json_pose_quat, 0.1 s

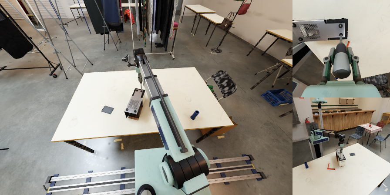R 718 154 1099, 1 -2 -100, 94 -34 2, 34. Base. Camera 31 164 1678, 62 -6 -78, -9 -100 0
{"arm": {"position": [0.718, 0.154, 1.099], "rotation": [0.010, 0.817, 0.576, -0.001], "gripper": 0.034}, "base": [0.000, 0.000, 0.000]}

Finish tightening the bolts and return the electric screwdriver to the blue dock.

{"arm": {"position": [0.701, 0.121, 1.120], "gripper": 0.000}}
